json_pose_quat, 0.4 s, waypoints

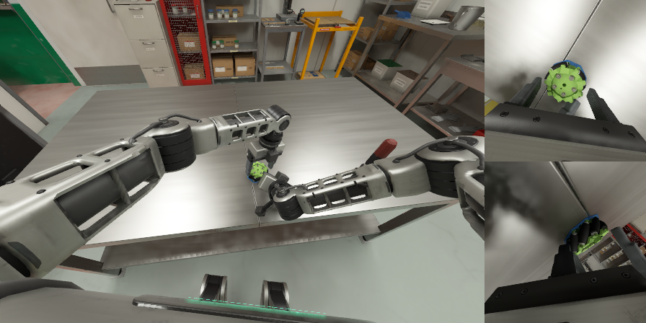R 464 -66 20, 79 12 -60, 17 90 40, 0. L 486 -26 40, -9 15 -99, 50 -85 -17, 88. Base. Head 5 50. Camera 116 7 516, 64 6 -77, 9 -100 0
{"right": {"position": [0.464, -0.066, 0.020], "rotation": [0.420, 0.168, 0.880, 0.146], "gripper": 0.000}, "left": {"position": [0.486, -0.026, 0.040], "rotation": [0.082, -0.961, -0.264, 0.024], "gripper": 0.088}, "base": [0.000, 0.000, 0.000], "head": [0.088, 0.874]}

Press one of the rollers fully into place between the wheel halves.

{"right": {"position": [0.465, -0.066, 0.020], "rotation": [0.421, 0.168, 0.879, 0.146]}, "left": {"position": [0.496, -0.024, 0.040], "rotation": [0.058, -0.983, -0.174, 0.011]}}
